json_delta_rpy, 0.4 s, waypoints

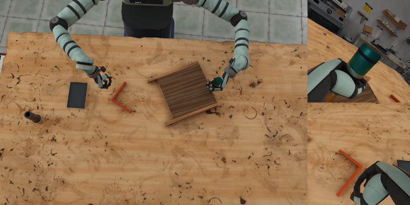R 624 -159 109, -33 64 -69, 79 -22 -57, 0, tips 15 33 90, 16 42 91, 5 36 58. L 634 341 152, 12 -97 -19, -97 -16 16, 0, tips 12 -36 103, 19 -42 104, 4 -35 100. Base. Camera 1075 80 1466, -25 -1 -97, -5 100 1

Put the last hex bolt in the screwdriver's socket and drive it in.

{"right": {"position": {"x": 0.3, "y": 0.2, "z": -0.7}, "rotation": {"roll": 0.1, "pitch": 0.1, "yaw": 0.0}, "thumb": {"thumb_x": -0.4, "thumb_y": 0.5, "thumb_z": -0.8}, "index": {"index_x": 0.6, "index_y": -1.3, "index_z": -1.3}, "middle": {"middle_x": 0.0, "middle_y": 0.1, "middle_z": 0.0}}, "left": {"position": {"x": 0.3, "y": 0.3, "z": -3.4}, "rotation": {"roll": -0.3, "pitch": 0.1, "yaw": 0.0}, "grip": 0.01, "thumb": {"thumb_x": -5.7, "thumb_y": -20.9, "thumb_z": -11.0}, "index": {"index_x": -1.7, "index_y": 8.8, "index_z": -3.0}, "middle": {"middle_x": 0.1, "middle_y": 4.5, "middle_z": -1.9}}, "base": {"forward": 0.0, "left": -0.1, "turn_left": 0.0}}
